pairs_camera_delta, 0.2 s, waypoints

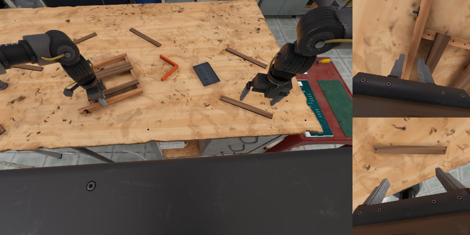R 326 -71 607, 0 44 90, 98 18 -8, 110. L -344 -81 714, 0 44 90, -42 -82 40, 32. Base. Camera 648, 0 -44 -90

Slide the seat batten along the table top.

R: position x=-1 y=+0 z=+1 | L: position x=+0 y=+3 z=+5 rotation rx=-0.2 ry=+0.2 rz=-0.4 grip=-24
